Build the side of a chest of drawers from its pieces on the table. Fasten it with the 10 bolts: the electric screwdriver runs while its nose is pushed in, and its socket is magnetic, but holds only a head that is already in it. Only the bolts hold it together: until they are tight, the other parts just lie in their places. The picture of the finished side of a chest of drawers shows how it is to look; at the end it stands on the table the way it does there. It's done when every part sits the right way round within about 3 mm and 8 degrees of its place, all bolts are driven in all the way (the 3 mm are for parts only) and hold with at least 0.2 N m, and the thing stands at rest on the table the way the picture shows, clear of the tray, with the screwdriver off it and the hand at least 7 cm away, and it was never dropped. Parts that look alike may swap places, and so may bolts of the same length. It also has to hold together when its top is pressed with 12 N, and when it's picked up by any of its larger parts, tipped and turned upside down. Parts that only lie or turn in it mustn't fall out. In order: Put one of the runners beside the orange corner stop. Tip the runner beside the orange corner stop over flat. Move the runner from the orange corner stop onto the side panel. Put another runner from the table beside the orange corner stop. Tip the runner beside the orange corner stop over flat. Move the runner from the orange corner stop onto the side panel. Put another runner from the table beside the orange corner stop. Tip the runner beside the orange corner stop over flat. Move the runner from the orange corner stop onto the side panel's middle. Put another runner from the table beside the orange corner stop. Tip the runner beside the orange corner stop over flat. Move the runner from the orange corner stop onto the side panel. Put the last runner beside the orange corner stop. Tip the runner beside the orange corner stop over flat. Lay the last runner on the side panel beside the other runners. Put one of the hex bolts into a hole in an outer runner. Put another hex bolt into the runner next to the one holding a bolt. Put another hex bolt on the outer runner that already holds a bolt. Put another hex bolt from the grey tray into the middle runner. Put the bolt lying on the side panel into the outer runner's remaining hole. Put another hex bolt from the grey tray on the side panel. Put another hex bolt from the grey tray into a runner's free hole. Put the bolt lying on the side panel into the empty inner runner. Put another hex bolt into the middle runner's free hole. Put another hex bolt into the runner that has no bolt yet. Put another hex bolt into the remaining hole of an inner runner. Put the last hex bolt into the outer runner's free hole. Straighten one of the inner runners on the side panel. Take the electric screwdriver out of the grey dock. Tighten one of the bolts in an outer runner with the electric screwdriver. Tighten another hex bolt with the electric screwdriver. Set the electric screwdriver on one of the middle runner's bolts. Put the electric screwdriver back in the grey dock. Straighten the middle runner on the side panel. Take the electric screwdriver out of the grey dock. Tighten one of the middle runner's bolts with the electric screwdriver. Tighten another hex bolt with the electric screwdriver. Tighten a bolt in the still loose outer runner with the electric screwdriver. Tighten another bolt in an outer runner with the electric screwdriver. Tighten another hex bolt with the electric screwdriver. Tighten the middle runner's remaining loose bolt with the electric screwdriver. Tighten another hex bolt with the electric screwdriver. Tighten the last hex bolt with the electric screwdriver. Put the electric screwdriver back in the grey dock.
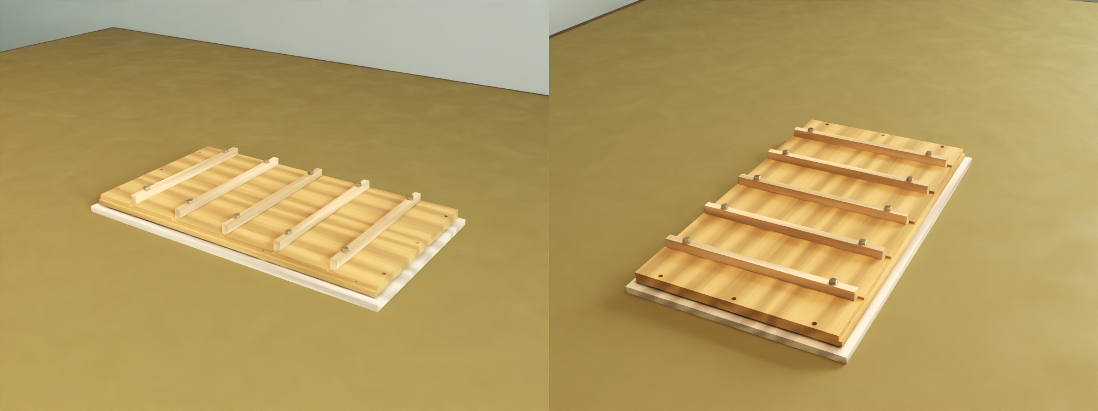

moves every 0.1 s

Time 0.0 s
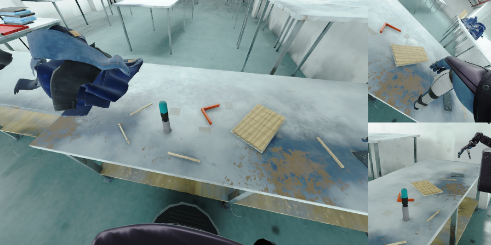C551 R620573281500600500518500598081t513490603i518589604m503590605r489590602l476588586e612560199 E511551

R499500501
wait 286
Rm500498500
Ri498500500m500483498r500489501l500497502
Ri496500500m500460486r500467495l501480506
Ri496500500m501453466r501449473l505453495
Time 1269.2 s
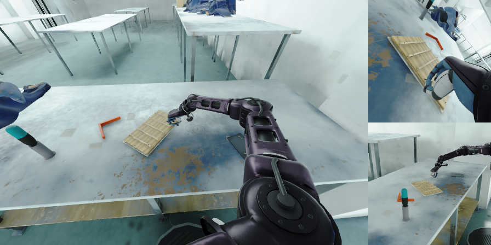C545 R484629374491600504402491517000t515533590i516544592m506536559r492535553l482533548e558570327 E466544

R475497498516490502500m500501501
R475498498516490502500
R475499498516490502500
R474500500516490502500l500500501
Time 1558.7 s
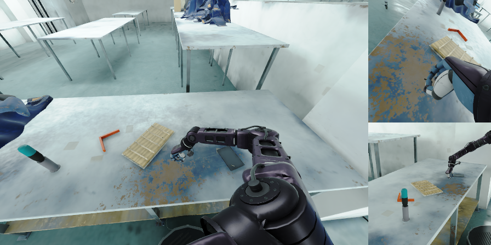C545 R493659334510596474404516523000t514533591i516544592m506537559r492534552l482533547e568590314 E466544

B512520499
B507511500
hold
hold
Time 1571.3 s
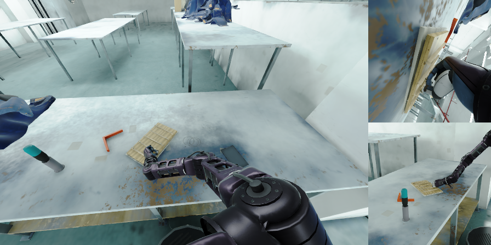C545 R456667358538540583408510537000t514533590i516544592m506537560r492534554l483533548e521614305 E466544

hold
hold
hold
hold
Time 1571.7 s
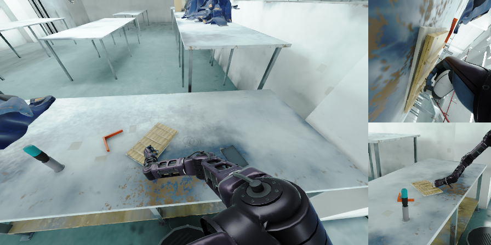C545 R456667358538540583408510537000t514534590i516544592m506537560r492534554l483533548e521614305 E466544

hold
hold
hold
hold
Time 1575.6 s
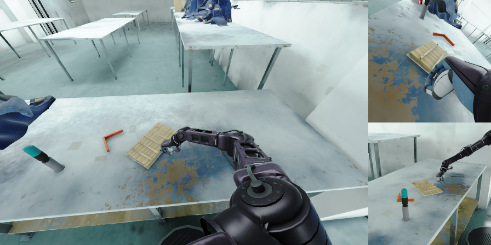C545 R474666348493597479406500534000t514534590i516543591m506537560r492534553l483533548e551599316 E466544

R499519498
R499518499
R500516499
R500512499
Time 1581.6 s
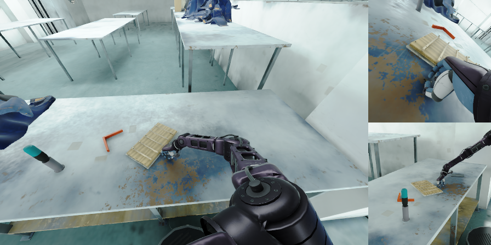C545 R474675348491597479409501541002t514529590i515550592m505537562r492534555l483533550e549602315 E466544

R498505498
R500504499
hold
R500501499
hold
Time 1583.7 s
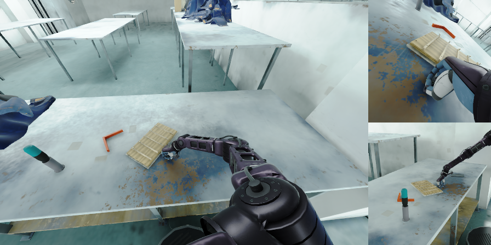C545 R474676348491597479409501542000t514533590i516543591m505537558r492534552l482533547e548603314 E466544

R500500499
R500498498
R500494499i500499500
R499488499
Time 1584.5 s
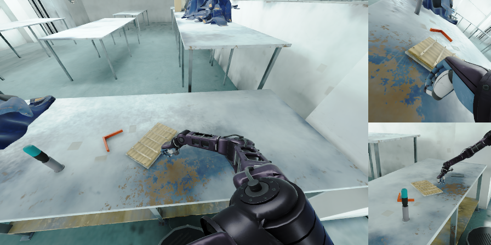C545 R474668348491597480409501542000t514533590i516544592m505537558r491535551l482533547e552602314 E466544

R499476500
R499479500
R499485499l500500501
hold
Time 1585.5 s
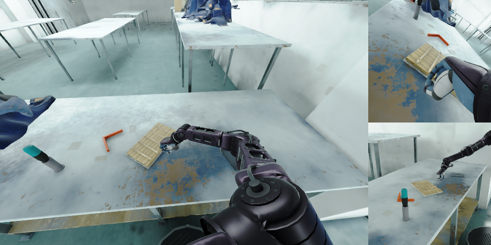C545 R474658348491597479409501542000t514533590i516544592m505537559r491535552l482533548e555598316 E466544

hold
hold
Rt500502499
hold
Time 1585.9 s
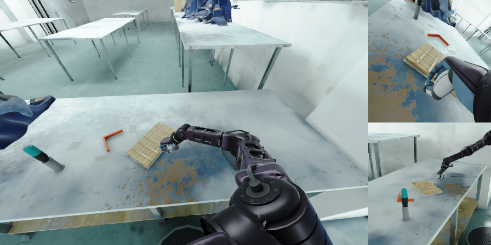C545 R474658348491597479409501542000t515533590i516544592m505537559r491535552l482533548e555598316 E466544

hold
hold
R499502497
R498507493
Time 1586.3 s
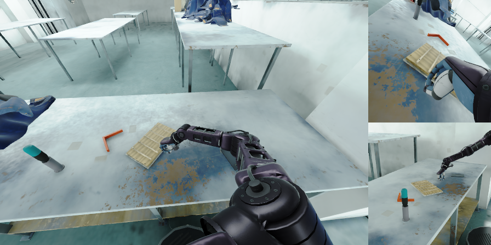C545 R474658348491597479409501542000t515533590i516544592m505537559r491535552l482533548e555598316 E466544

R498514492500501500500
R499518494m500500501
R499521497t500501500
R499522498
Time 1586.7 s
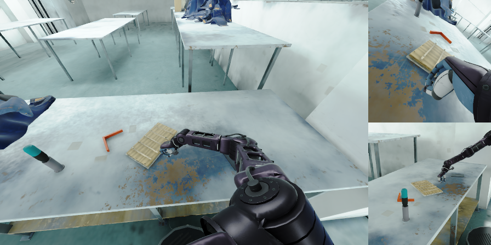C545 R474664346491597479409501543000t515533590i516544592m505537559r491535552l482533548e553601314 E466544

R499521498501500500500
R499519499
R500515500
R500511500
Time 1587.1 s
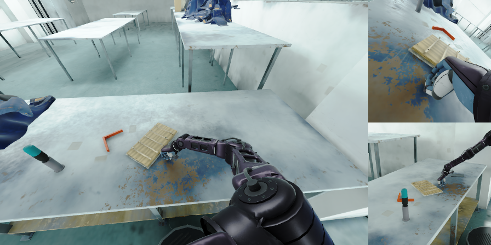C545 R473674346491597480409500542000t515533591i516544592m505537559r491535552l482533548e550605312 E466544

R500506500
hold
hold
hold
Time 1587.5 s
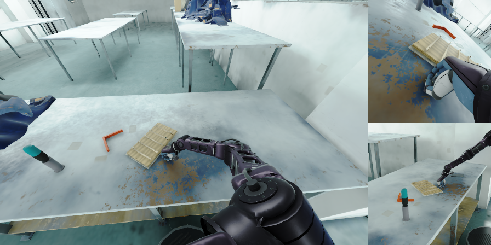C545 R473675346491598480409500542000t515533591i516544592m505537559r491535552l482533548e549606312 E466544

hold
hold
hold
Ri500499500
Rt500499500i500501500
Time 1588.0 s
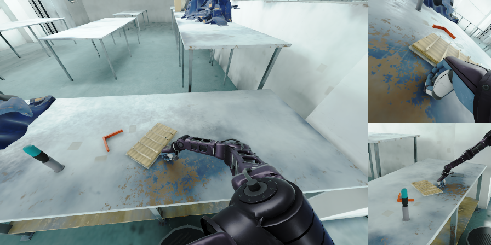C545 R473675346491598480409500542000t515533591i516544592m505537559r491535552l482533548e549606312 E466544

Rt500496500i500504500
Rt500494500i499507500
Ri499507500m500500501r500500501l500500501
Rt500497500m500500502r500500502
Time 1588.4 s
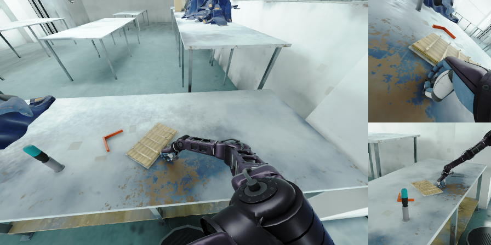C545 R473675346491598480409500542003t515528591i515551592m505537560r491535553l482533548e549606312 E466544

Rl500500501
Rt500499500m500500502l500500501
Rr500499501l500500501
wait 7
R500498500
R501495501i500499500
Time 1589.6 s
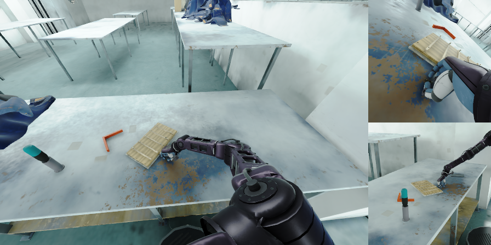C545 R473675346491598480409500542005t514526591i515552592m505537562r491534555l482533549e549606312 E466544

R503492504t501504498i501496498
R505491507t501508496i502492496m500500498r500500498l501500499
R507492509t501512495i502489494m500500497l501500498
R508493509r500500497
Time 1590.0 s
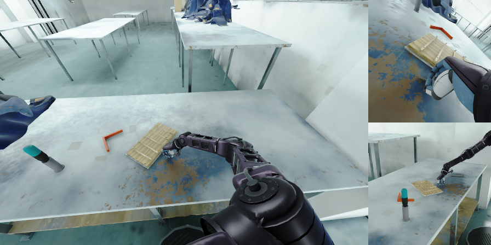C545 R476672349491598480409500542000t515534587i517544588m505537560r491534553l482533548e551604313 E466544

R506495506t499495503i498506503m500500502r500500502l500500502
Rm500500502r500500502l500500501
Rm500500502l500500502
Rr500500501
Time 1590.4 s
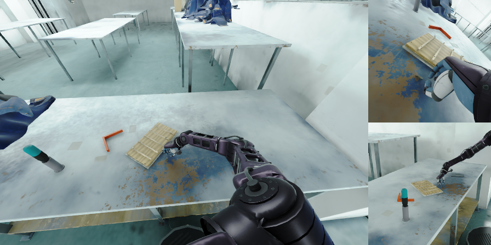C545 R477671350491598480409500542001t514530590i515550591m505537562r491534555l482533549e552603313 E466544

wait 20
R498500498
R496502495500499500500
R494504492
R492506490500499500500
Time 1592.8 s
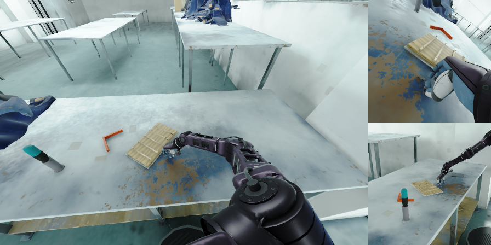C545 R476672349491598480409500542002t514529590i515550591m505536562r491534556l482533550e551604313 E466544

R492507490500498500500e494502499
R493507492
R496506495
R498505497
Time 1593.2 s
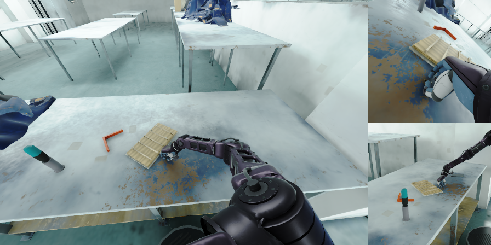C545 R473675346491597479408500540002t514529590i515550591m505536562r491534556l482533550e549605312 E466544

R500503499
hold
R500501499
hold
Rt500499501
hold
Ri500500501
hold
Rt500504501i501496501
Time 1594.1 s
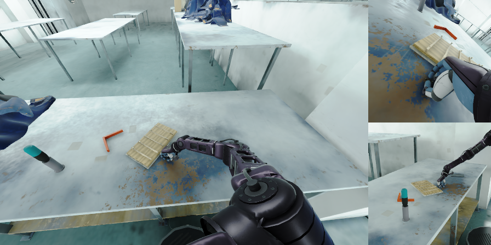C545 R473676346491598480408500540002t515529590i515550592m505536562r491534556l482533550e548606312 E466544

Ri501495500
hold
Rt500503500i500495499
Rt500503500
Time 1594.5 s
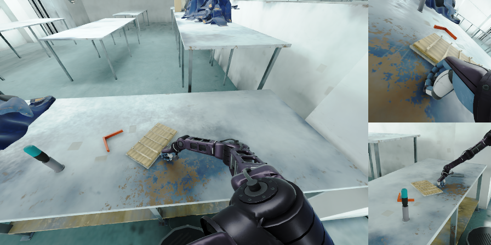C545 R473676346491598480408500540000t515533590i516545592m505536562r491534556l482533550e548606312 E466544

Rt500498500i499500500
Rt500500499i500498499m500500499r500500499l500500499
Rm500500498r500500498l500500498
Rt500502499m500500497r500500497
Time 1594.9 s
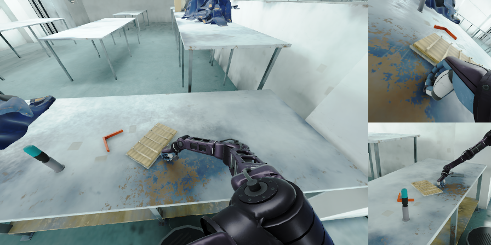C545 R473676346491598480408500540000t515532590i516544591m505536561r491534555l482533549e548606312 E466544

R500500499l500500498
Rm500500498r500500498
Rm500500498r500501498l500501498e500508494
R499499499t500501500
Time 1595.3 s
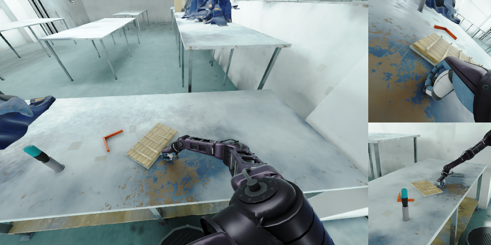C545 R473676346491597480408500540000t515533590i516544591m506537558r491534552l482533547e548607311 E466544

R500497499
R500493500
R500488500m500500501l501499501
R499483499r500500501
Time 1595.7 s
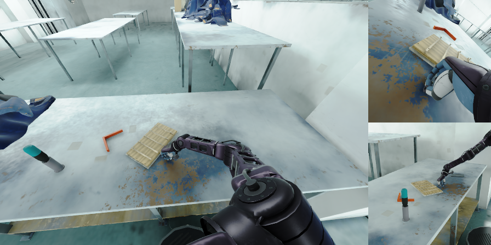C545 R474673346491598480408500540000t515532590i516544591m506536558r491534551l482534546e550606311 E466544

R499479498
R500477499
R500477500
R499478500
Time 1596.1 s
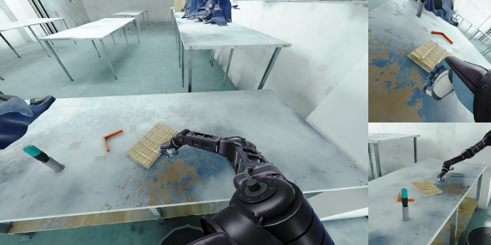C545 R474664346491598480408500540000t515533590i516544591m506536558r491534552l482533547e553603313 E466544

R499480499
R500485499
R500492499
hold
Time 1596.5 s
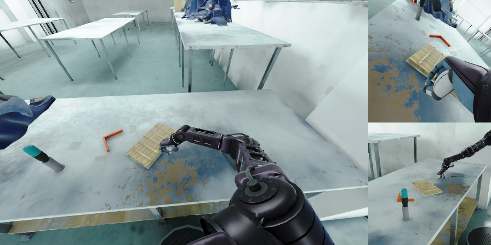C545 R474658346491598480408500540000t515533590i516544591m506536558r491534552l482533547e555601314 E466544

hold
hold
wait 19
R498499500502500499500i500499500m500500501
R496499501505500498500r500500501l500500501
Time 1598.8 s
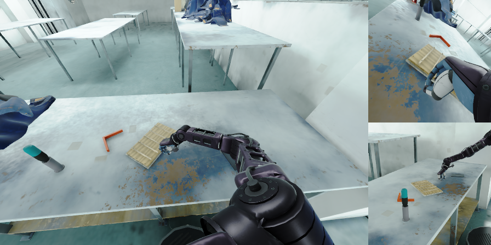C545 R473658346492598481408500540000t515533590i516544591m506536558r491534552l482533547e555601314 E466544

R494499501509499496500
R493499501512499495500
R492499502514499494500m500500501
R491498502515499493500
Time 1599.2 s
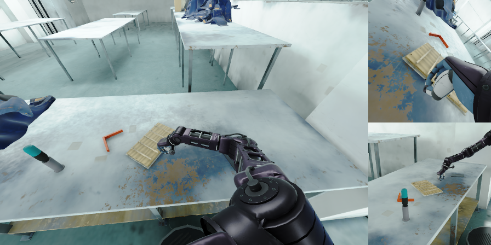C545 R471658347497600493408500539000t515533590i516544592m506536559r492534553l482533548e553601314 E466544

R491498502516499492500
R490498503517499492500r500500501
R490498503517499492500
R491498503517499492500l500500501
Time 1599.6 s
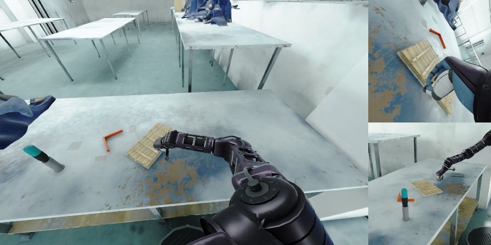C545 R468657350510598519407502538000t515533590i516544592m506536560r492534554l482533548e548604313 E466544

R492499503517499492500
R491500503517499492500
R490500503517499493500
R491500503517499493500m500500501
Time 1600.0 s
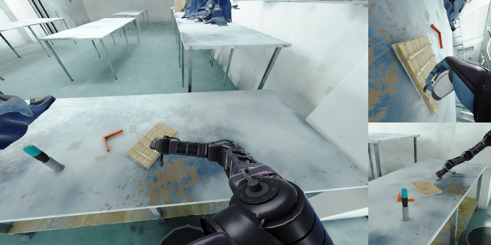C545 R464657353519589542407503537000t515533590i516543592m506536560r492534554l482533549e543608312 E466544

R491501503517499492500
R491500504517499492500
R491500504517499492500
R492500504517499492500e484504496
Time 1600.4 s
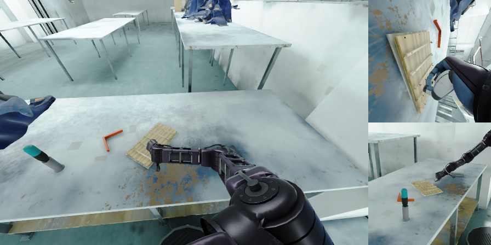C545 R461657355528573562407504537000t515533590i516543592m506536561r492534554l482533549e536611309 E466544

R492501503517499492500
R492501503517499493500
R492502503515499494500
R493503503513499494500
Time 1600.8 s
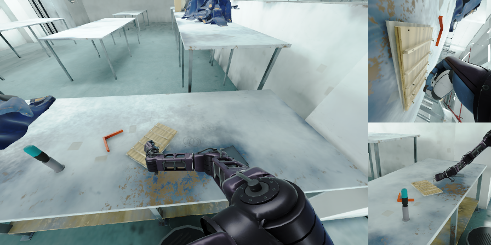C545 R458657358533553578407505536000t515533590i516543592m506536561r492534554l482533549e530614307 E466544

R494504502509500495500
R496505501507500497500
R497504500
hold
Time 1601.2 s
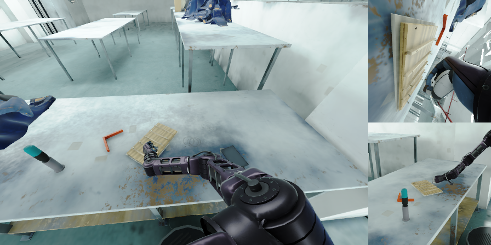C545 R457659359536543583407506537000t515533590i516543592m506536561r492534554l482533549e526615305 E466544

hold
hold
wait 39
R501500499
R503499499497500501500i500499499
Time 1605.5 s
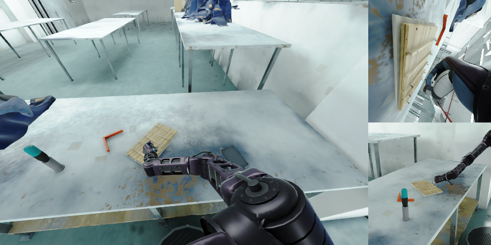C545 R457659359535544583407506537000t515533590i516543592m506536561r492534554l482533549e526615305 E466544

R505498498492500503500l500500499
R506499497488500505500m500500499r500500499
R507499497485500506500
R507499495483500507500
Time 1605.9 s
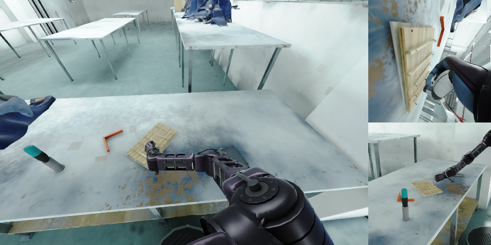C545 R459659357531561573407505536000t515533590i516543591m506536560r492534553l482533548e531614307 E466544

R508499495483500507500
R509499496483500507500
R508499496483501507500
R508499497483501507500e516489510
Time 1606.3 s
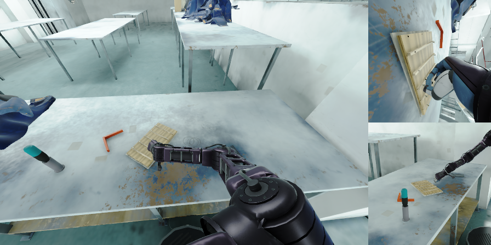C545 R463660355525580555406505535000t515533590i516543591m506536560r492534553l482533548e538611310 E466544

R509499496483500507500
R509499496483500507500
R509499496483500508500
R509499496483500507500
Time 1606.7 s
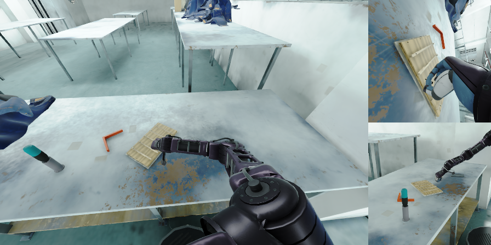C545 R466660353517592537406503534000t515533590i516543591m506536560r492534553l482533548e544606313 E466544

R509499496483500507500
R509500496483501507500
R509501497483501507500
R509501497483500507500
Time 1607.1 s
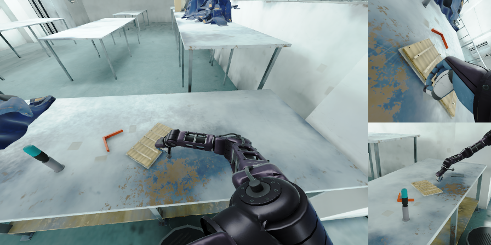C545 R470660351506599510406502534000t515533590i516543591m506536560r492534553l482533548e549602315 E466544

R508501497482500507500
R509501497482500507500
R508502497484500507500
R506504497487501506500
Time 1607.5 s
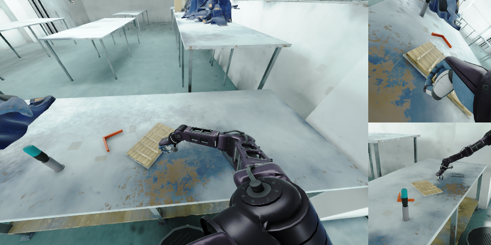C545 R473661350496599486406501534000t515533590i516543591m506536560r492534553l482533548e552599316 E466544

R504508496490501505500
R502513497494500503500
R501516498497500501500
R500519498
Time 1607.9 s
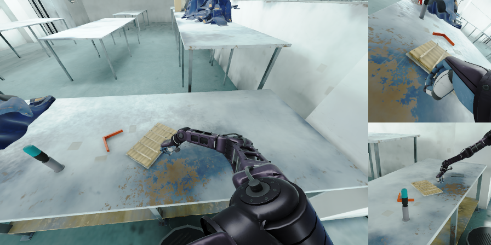C545 R474666349492597478406500534000t515533590i516543591m506536560r492534553l482533548e550602315 E466544

R501519498
R500518498
R500516500
R500511500
